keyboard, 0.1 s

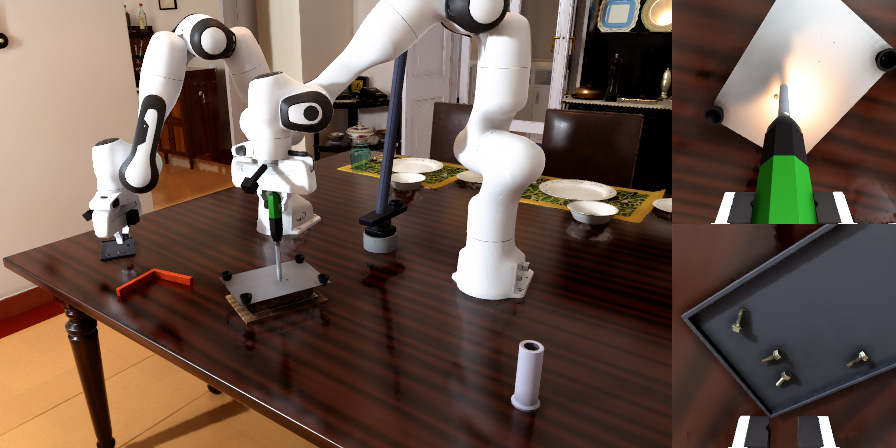R -636 579 1501, 0 100 0, 15 0 99, 14. L -148 387 1189, 0 100 -2, -90 1 43, 28. Camera 632, -1 35 94, 100 2 0

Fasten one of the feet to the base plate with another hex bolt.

R> z3 L> x28
